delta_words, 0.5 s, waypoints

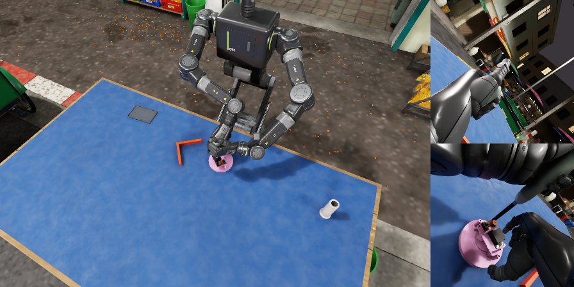R 20 997 691, -13 99 -8, -53 -14 -84, 47, tips 15 4 123, 15 89 124, 6 43 74, -10 40 66, -21 39 59. L -42 831 646, -78 -21 59, 58 14 81, 0, tips 68 -94 79, 22 -42 83, 6 -33 72, -10 -30 69, -28 -42 72. Base. Camera 1065, -1 81 59, 100 1 0

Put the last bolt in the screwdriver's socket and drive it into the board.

R down 1 near 2 tipaway 0 close 1t500501500i500500500m500500500r500500500l500500499 L right 2 down 16 near 2 tipaway 2 tipleft 1t496499501i500500496m500498494r499497496l500499499 B500499500
